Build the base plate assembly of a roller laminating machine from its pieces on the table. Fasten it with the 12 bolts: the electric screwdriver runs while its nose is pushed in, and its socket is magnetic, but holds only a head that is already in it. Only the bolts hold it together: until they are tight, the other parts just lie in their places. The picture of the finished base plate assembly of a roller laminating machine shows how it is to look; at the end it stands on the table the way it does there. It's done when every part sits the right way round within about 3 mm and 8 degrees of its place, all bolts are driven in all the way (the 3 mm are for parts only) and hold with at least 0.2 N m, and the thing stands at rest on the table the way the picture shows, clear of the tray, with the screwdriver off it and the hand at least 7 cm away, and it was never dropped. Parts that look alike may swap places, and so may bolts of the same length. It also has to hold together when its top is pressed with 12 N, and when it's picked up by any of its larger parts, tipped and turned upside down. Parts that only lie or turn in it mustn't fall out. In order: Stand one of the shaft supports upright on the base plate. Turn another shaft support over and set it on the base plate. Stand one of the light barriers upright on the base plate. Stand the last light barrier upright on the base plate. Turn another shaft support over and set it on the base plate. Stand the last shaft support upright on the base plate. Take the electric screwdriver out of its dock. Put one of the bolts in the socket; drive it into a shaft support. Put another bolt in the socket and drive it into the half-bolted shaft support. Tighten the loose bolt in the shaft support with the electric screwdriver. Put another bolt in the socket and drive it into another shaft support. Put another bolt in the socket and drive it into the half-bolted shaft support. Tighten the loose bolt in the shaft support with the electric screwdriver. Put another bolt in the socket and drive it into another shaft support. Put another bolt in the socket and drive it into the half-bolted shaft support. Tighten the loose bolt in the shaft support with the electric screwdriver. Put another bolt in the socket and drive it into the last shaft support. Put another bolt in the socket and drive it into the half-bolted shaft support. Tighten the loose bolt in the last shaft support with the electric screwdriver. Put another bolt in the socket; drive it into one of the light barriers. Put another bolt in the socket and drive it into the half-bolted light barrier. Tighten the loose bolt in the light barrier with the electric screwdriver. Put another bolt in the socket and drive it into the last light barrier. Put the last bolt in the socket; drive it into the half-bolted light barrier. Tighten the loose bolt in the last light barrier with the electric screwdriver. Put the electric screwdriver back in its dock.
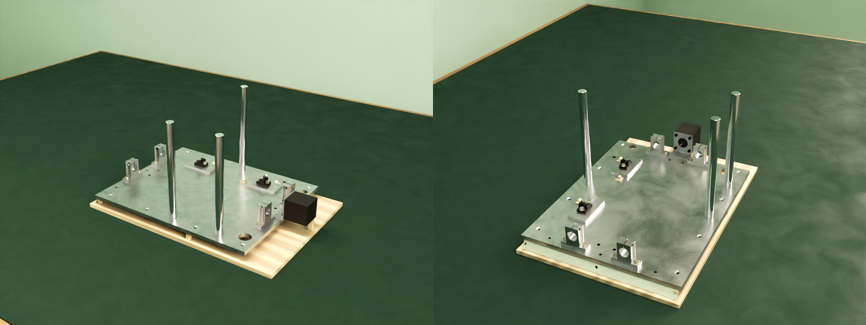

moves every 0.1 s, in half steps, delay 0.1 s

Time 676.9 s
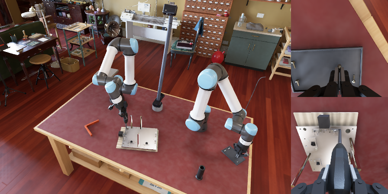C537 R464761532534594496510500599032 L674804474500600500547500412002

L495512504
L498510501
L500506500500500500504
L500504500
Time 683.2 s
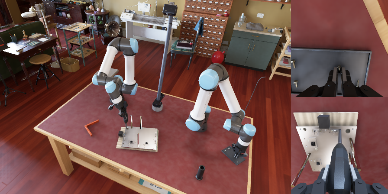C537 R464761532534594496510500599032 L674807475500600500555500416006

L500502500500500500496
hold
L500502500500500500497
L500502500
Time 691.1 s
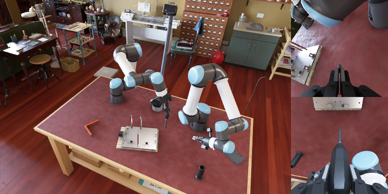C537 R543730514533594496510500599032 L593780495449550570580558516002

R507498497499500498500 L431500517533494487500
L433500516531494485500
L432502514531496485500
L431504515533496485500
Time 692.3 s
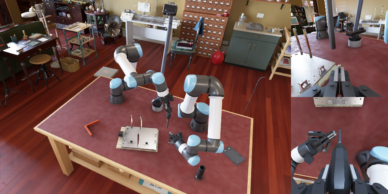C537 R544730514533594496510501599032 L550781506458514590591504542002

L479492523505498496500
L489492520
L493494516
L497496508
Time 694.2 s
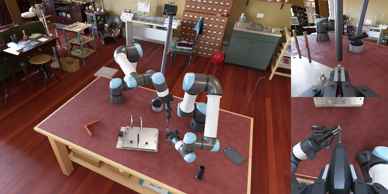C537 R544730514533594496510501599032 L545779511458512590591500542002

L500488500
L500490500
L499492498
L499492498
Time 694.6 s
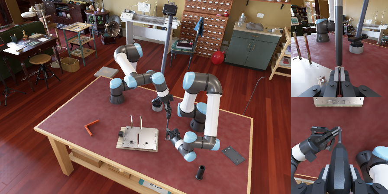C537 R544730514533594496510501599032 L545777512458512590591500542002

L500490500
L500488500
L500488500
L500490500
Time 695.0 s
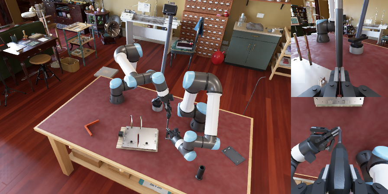C537 R544729514534594496510501599032 L545776511458513590591500542002

L501492502
hold
L500502500
L500508500
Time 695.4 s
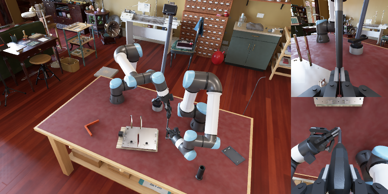C537 R544729514534594496510500600032 L545774511458513590591500542002

L500506500
hold
hold
hold
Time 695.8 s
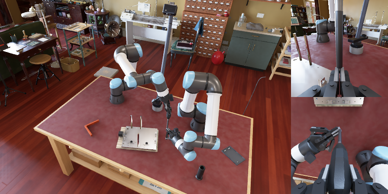C537 R544730514534594496510501599032 L545776511458512590591500542002

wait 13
L500500500500500500504
hold
hold
hold
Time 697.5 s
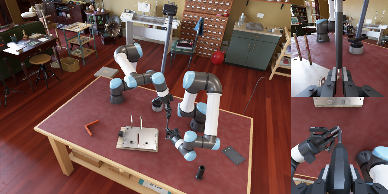C537 R544730514533594496510500599032 L545776511458512590591500542010

hold
L501500497
L503500492
L507502486
L510502481
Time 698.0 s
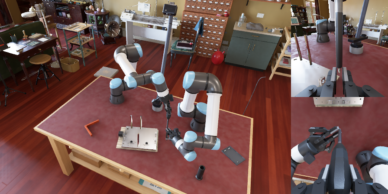C537 R544730513533594496510500599032 L545776511458512590591500542010

R490500497 L517504478497500503500
R478502494 L527504476492500507500
R459508489 L537504481486498512500
R441516483 L546504486481498516500
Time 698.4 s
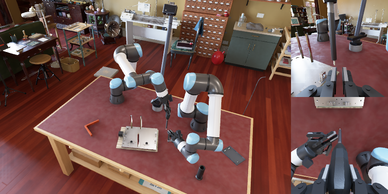C537 R542731513533594496510501599032 L549777506458514590591504542010

R423524475 L552506490477498518500
R412534473 L556506495473498519500
R410540474 L557506496471500520500
R414548474 L559506496469502519500
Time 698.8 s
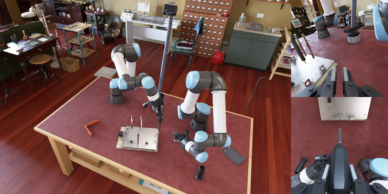C537 R526736508534594496510501599032 L561778503453522585588523542010

R427550480 L558506494469502519500
R442550485 L558508494471500518500
R464544491 L558508494470502516500
R483536496 L557508496467504515500
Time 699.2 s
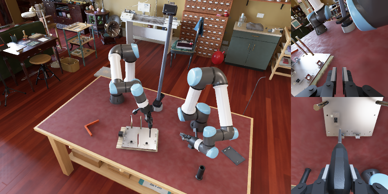C537 R510747503534594496510501599032 L574779502448533579582545535010

R493522499 L556508495467504513500
R497514499 L558510494467504513500
L560510493466506512500
L559510496467506509500
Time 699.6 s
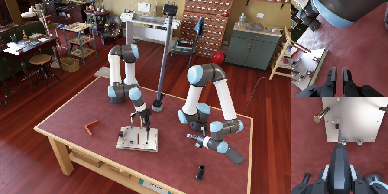C537 R507753503533594496510501599032 L587781501445546570577561520010

L558508494467506509500
L556510495466508507500
L558510494465508505500
L560512493465510503500
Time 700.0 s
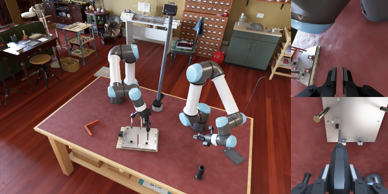C537 R507754503533594496510501599032 L600783500444558559572569501010

L558512494466510501500
L555512493466510501500
L557512492467512498500
L560512493466512496500
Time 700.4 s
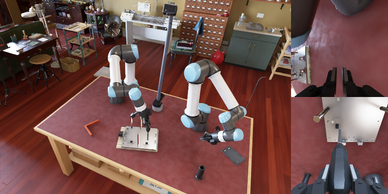C537 R507754503533594496510501599032 L613786498446570546570568478010

L558512494467514494500
L560514493467514494500
L557514492468514491500
L557514492470516489500
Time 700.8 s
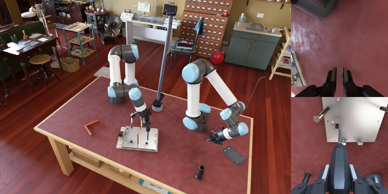C537 R507754503533594496510501599032 L626789497452582532568558455010

L560516493472518485500
L560516493474516483500
L560516493473516481500
L558516494475518480500
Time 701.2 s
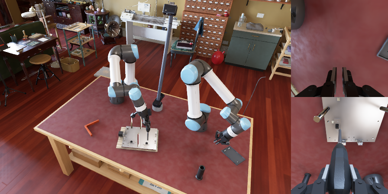C537 R507754503533594496510501599032 L639792495463591519566540436010

L560516493478520477500
L560518493481520473500
L557518492485518474500
L555518493488518475500
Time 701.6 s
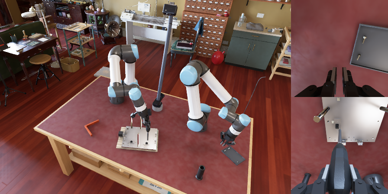C537 R507754503533594496510501599032 L653795494480598507560518422010

L545522495490516476500
L537524496492512480500
L523524497495508487500
L512522497497504493500
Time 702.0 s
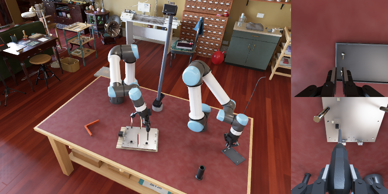C537 R507754503533594496510501599032 L663800493496600501552503415010

L504518499
L502512499
L500506500499500498500
hold
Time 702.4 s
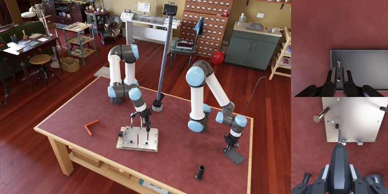C537 R507754503533594496510501599032 L665804492499600500551500414010

hold
hold
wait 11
R499500496
R499502492
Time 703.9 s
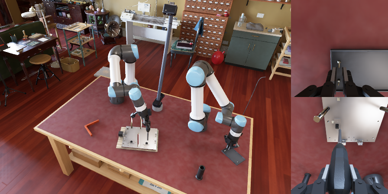C537 R507754503533594496510501599032 L665804493500600500551500414010

R500502489
R501500487
R500500489
R499504496
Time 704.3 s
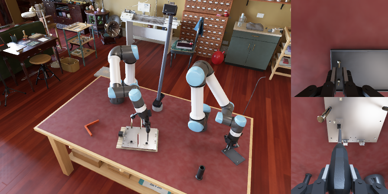C537 R507754500533594496510500599032 L665804493500600500551500414010

R500504500
R500504500
R500504500
R500504500
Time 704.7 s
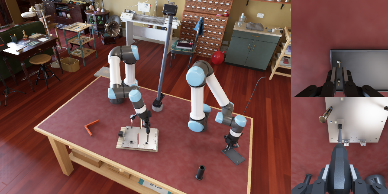C537 R507755500533594496510501599032 L665804493500600500551500414010

R500504500
R500506500
hold
R500500500
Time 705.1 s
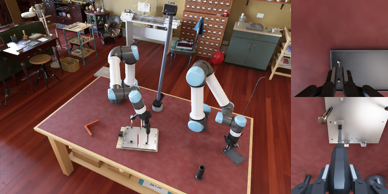C537 R507757500533594496510500599032 L665804493500600500551500414010

hold
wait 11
R499500503
R499502503
R500502500
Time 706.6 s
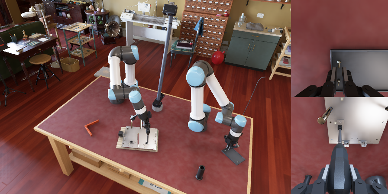C537 R507757500533594496510500599032 L665804493500600500551500414010

R500504500
R500504500
R500502500
hold
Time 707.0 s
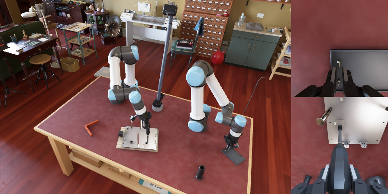C537 R507758500533594496510501599032 L665804493500600500551500414010

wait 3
R500504500
R500506500
R500510500
R500512500
hold
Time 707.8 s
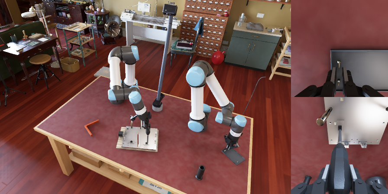C537 R507759500533594496510500599032 L665804493500600500551500414010

hold
hold
hold
hold
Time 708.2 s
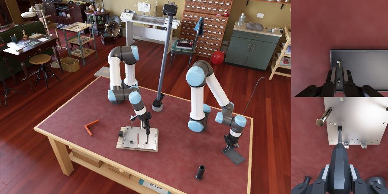C537 R507759500533594496510500599032 L665804493500600500551500414010

hold
hold
hold
hold
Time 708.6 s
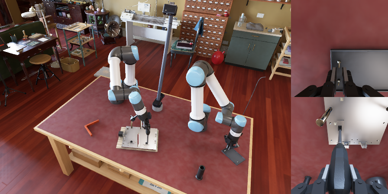C537 R507759500533594496510500599032 L665804493500600500551500414010

hold
hold
hold
hold
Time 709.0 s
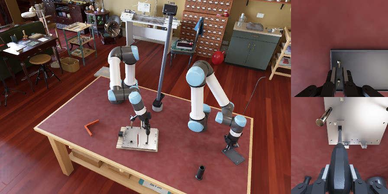C537 R507759500533594496510500599032 L665804493500600500551500414010

hold
hold
hold
hold
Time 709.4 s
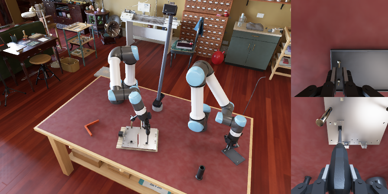C537 R507759500533594496510500599032 L665804493500600500551500414010

hold
hold
hold
hold
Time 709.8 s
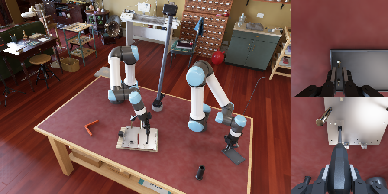C537 R507759500533594496510500599032 L665804493500600500551500414010

hold
hold
hold
hold
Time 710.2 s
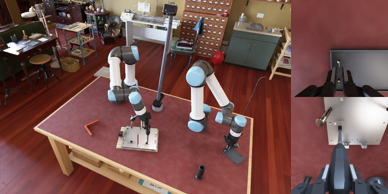C537 R507759500533594496510500599032 L665804493500600500551500414010

hold
hold
hold
hold
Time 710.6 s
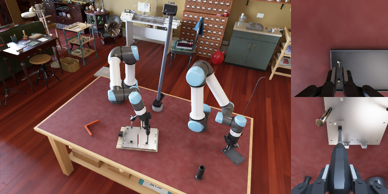C537 R507759500533594496510500599032 L665804493500600500551500414010

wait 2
L500500500499500503500
L503500501495500509500
L503502501490500517500
L503502501487498522500
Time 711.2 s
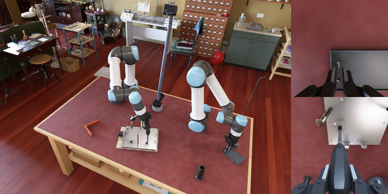C537 R507759500533594496510500599032 L665804493495600497551500414010

L503504501487498522500
L502506499490500517500
L500508500493500509500
L500508500497500503503
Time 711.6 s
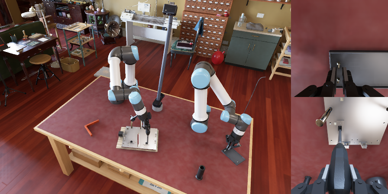C537 R507759500533594496510500599032 L665805493482598489551500414010

hold
L499504503502500499495
hold
hold
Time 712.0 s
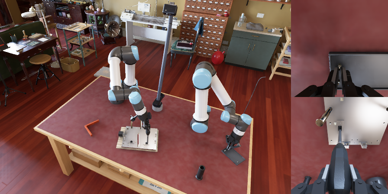C537 R507759500533594496510500599032 L665806493481598489551500414005

hold
hold
L500500500
hold
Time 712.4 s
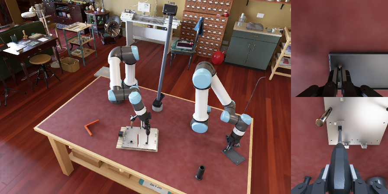C537 R507759500533594496510500599032 L665806493481598489551500414006

hold
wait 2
L500500500
L501500497
L501500497504500494500
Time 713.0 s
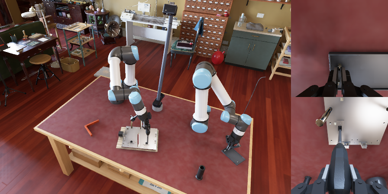C537 R507759500533594496510500599032 L666806493481598489551500414006

L499502498511500485500
L499502498514500477500
L499504498516500474500
L501502502511500480500
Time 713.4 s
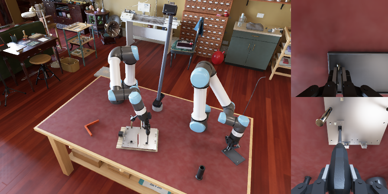C537 R507759500533594496510500599032 L666806492494600496552500414006

L501502504
L503502503501500497500
L503504503
L503502501
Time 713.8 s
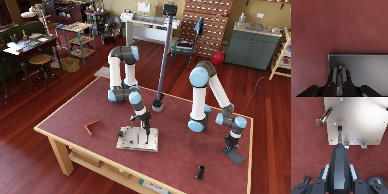C537 R507759500533594496510500599032 L666807493500600500552500414006

hold
hold
hold
hold
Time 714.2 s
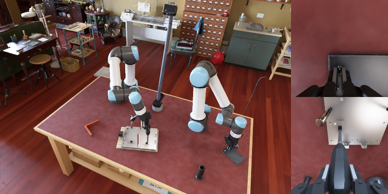C537 R507759500533594496510500599032 L666807493500600500552500414006

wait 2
L500500500
hold
L500500500500500500497
L500494500
